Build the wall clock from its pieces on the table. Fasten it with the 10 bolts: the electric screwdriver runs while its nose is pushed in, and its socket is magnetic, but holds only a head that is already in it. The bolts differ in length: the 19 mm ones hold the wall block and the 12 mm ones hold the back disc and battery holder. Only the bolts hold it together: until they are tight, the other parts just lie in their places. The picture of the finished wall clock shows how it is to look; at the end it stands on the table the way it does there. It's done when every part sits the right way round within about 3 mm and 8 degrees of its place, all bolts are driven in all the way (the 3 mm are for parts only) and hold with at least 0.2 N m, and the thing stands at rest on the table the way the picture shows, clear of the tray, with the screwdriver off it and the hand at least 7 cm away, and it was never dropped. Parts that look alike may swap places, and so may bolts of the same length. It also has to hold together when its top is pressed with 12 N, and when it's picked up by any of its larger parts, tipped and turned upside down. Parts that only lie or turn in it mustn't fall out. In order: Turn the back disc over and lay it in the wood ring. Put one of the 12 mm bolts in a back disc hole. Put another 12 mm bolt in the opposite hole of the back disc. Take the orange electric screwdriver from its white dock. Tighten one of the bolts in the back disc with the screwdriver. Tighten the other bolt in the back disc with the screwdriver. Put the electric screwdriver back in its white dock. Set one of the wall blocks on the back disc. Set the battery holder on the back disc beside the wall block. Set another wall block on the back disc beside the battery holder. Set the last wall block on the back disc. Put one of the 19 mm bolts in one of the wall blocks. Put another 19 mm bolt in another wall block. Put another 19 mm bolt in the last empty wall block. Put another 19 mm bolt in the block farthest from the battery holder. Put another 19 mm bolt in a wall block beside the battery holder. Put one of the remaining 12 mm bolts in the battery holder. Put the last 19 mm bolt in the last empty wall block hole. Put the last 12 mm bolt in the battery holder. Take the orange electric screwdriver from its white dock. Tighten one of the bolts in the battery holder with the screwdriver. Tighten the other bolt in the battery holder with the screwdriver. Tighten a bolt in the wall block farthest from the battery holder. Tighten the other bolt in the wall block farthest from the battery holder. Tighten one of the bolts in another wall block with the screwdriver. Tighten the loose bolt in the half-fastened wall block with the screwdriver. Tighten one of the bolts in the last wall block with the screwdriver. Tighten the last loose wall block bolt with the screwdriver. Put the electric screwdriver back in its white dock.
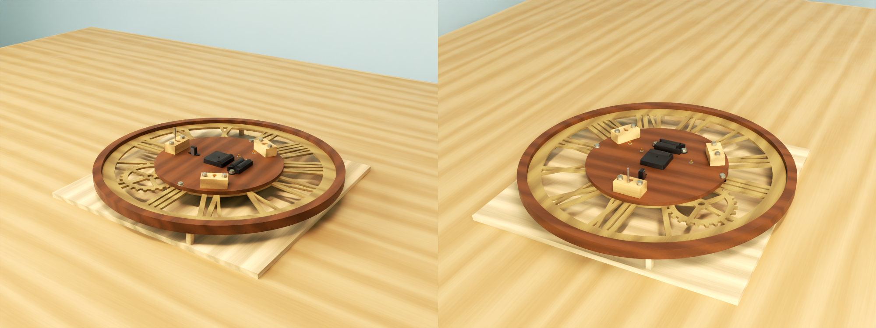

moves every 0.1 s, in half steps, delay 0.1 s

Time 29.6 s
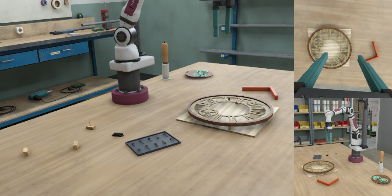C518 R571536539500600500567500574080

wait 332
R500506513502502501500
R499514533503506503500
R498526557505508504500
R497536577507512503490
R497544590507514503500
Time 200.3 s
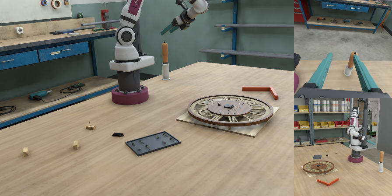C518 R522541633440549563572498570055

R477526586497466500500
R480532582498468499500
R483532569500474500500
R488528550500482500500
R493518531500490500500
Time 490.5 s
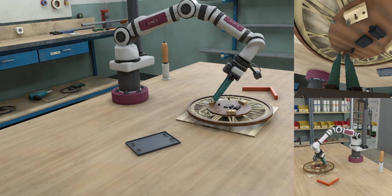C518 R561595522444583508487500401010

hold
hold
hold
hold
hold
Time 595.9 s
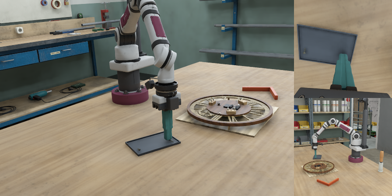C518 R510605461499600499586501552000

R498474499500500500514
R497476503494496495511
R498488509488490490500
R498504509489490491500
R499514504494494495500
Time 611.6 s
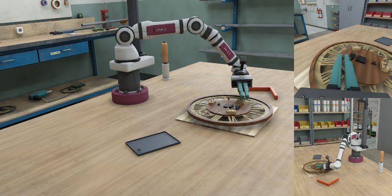C518 R588592513481522404402505520006

hold
hold
R500500500500500500514
R500500500500500500504
hold
hold
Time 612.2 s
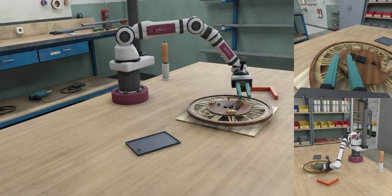C518 R588592513482522404402505520019

hold
hold
hold
hold
hold
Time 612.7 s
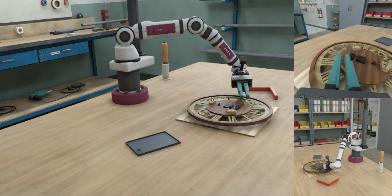C518 R588592513482522404402505520010

hold
hold
hold
hold
hold
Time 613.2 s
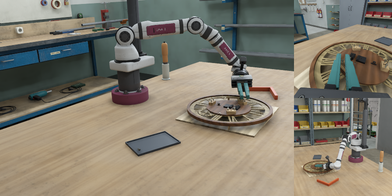C518 R588592513482522404402505520010

hold
hold
hold
hold
hold
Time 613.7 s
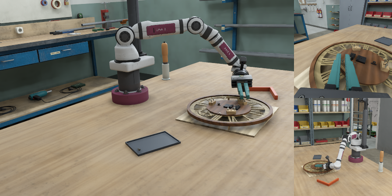C518 R588592513482522404402505520010

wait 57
R500490500
R497472497
R485460490502508494500
R463464475504518485500
R448472466506526479500
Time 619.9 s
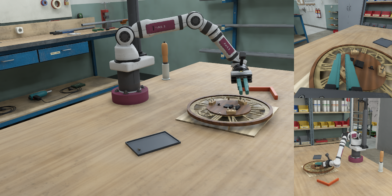C518 R585586512479524405403507523010

R442480464506528477500
R440484462506530477500
R438488463507530475500
R438490463507530475503
R438494463507530475500
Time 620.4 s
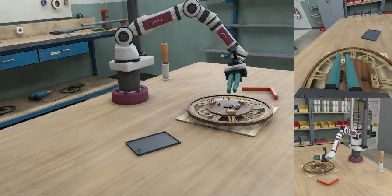C518 R570582502463536414415525547010

R436496461507530475500
R437498460507530475496
R440498459506530477495
R442500464506530477500
R442502466507530475500
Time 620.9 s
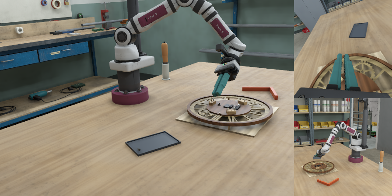C518 R554581491452550428438538569006

R442500466507530475500
R444500465507530475500
R444504465507528475500
R444506465508528478504
R441506465508528478504
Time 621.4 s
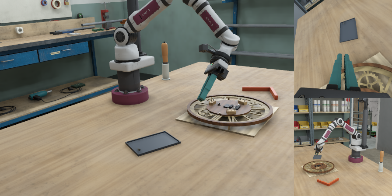C518 R539582482449566446468544584006

R444506465507528475503
R445508466507528475496
R446510464506530477492
R448512463506530477500
R448512463507528475500
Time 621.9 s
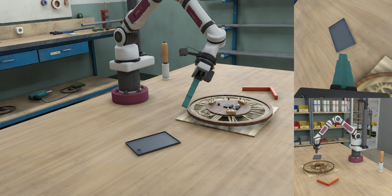C518 R524584473453581464502542591000

R448512463507528475500
R448514463506528477500
R448518463506528477500
R448520466507528475500
R448520466506528474500
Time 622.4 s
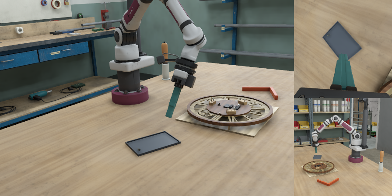C518 R510588463465592481534531589000

R449520464504528475500
R449520461506528477500
R449520461506528477500
R449522461504528475500
R450526463506528477500
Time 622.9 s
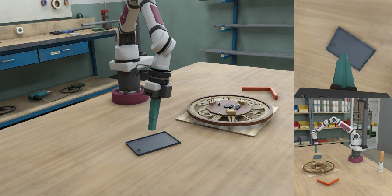C518 R496593453484598494561515578000

R455528464506526477500
R464528471504520483500
R477526481502514488500
R489518491501508493500
R497508497
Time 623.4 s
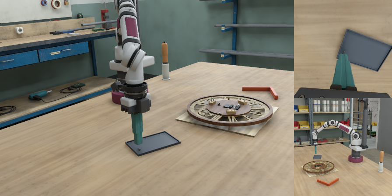C518 R487601446499600500576501565000

hold
R500500500
hold
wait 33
R498504499
R497508500
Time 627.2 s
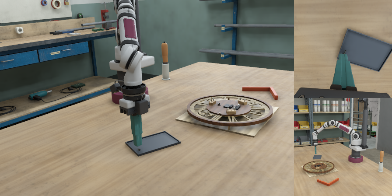C518 R487601446500600500576500565000

R497512500
R497512500
R497510500
R498508499
R500508500
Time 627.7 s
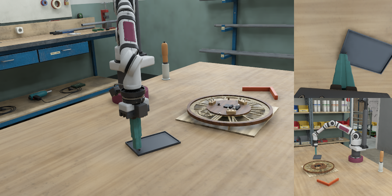C518 R486604446500600500576500565000

R500508500
R500506500
R500500500
hold
hold
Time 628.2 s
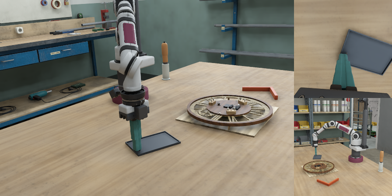C518 R486605446500600500576500565000

hold
hold
hold
R503500503
R507502503
R511502506
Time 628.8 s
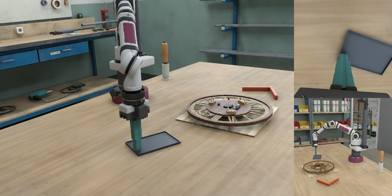C518 R486605446500600500576500565000

R511502506
R509502508
R509502508
R510502510
R510502510
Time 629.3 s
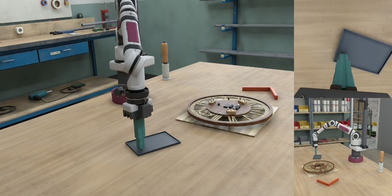C518 R489605448500600499576500565000

R508502509
R507502511
R504502508
R502502504
hold
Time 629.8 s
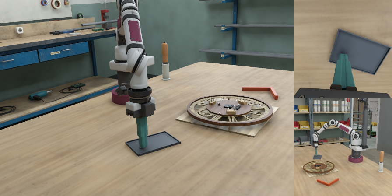C518 R490605450500600499576500565000

hold
hold
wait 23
R500498500
R500486500
R500474500502496504514
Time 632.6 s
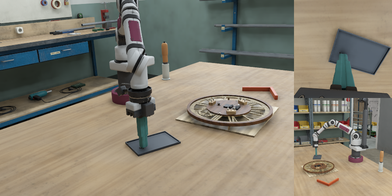C518 R491605450500600500576500565000

R497476500507490508506
R496486499511482514509
R494494501515478517500
R493500499515476520500
R493502499515476520500
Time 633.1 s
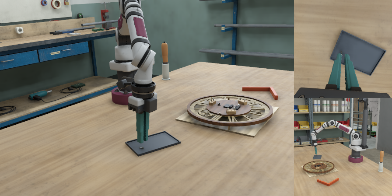C518 R490600450491599506568502573008

R496502499515476520503
R496502499515478517500
R496506499511480514500
R497512500507486511500
R499514502505492507500
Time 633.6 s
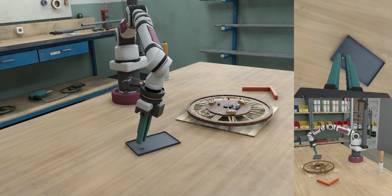C518 R488601450473595515552501586011

hold
R500504500
hold
hold
hold
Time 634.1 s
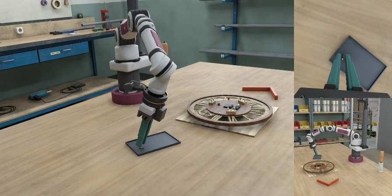C518 R488603450470594516549500587011

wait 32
R500500500500504500500
R501502498500508500500
R500504497500510500500
R500504497500510500500
R500506500500508500500
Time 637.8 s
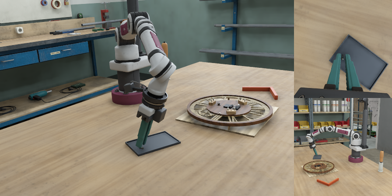C518 R488603450471594518553500585011

R500508500
R500508500
R500508500
R500508500
R500506500
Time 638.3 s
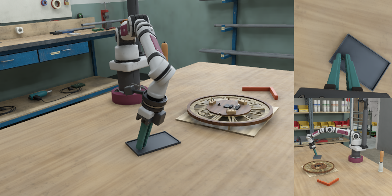C518 R488605450472594519556500583011

R500504500
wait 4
R500502500500500500489
hold
hold
hold
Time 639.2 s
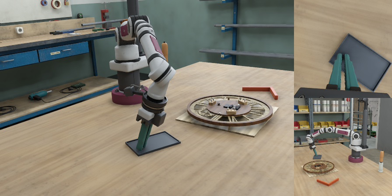C518 R488606450471594519556500583006

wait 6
R500496500500498500500
R500486500500494500500
R501482498500486500500
R502488501500478500500
R502494501500470500500
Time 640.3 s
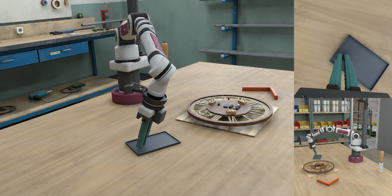C518 R488603450471594517551501586006

R501496498500466500500
R500498500500466500500
R502500501500466500500
R504500501500466500500
R503500500500464500500
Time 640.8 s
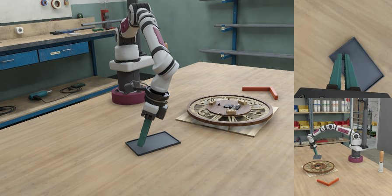C518 R489603450467594508524501597006

R503498500500464500500
R503498500500466500500
R503498500500466500500
R503500500500466500500
R504502501500468500500
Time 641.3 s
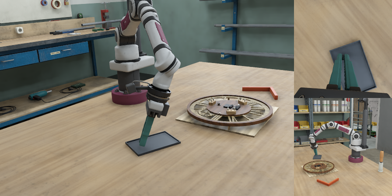C518 R490603450466594497492501600006

R504502501500472500500
R503504500500478500500
R503510500500488500500
R502510501500494500500
hold
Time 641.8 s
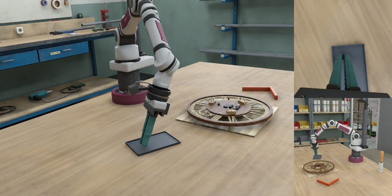C518 R491604450468594489471501596006

hold
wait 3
R498500499
R498502499
R498504499
R501506498
